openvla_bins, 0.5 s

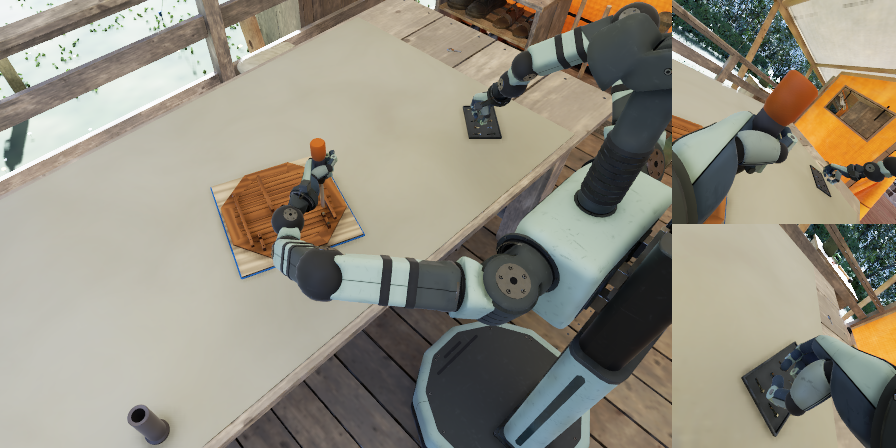R 414 -301 1414, 3 68 74, -25 -71 66, 3, tips 15 28 91, 15 51 92, 5 36 62, -8 34 55. L 11 -149 1126, 90 -39 21, 44 70 -57, 0, tips 29 -55 86, 16 -31 59, 5 -30 58, -8 -27 53. Base. Camera 994, -4 -62 -79

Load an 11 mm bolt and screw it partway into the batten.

144 130 158 141 127 124 10 128 128 128 128 128 128 128 128 128 128 128 128 128 128 128 128 128 128 2 128 128 127 129 129 128 128 128 128 128 128 128 128 128 128
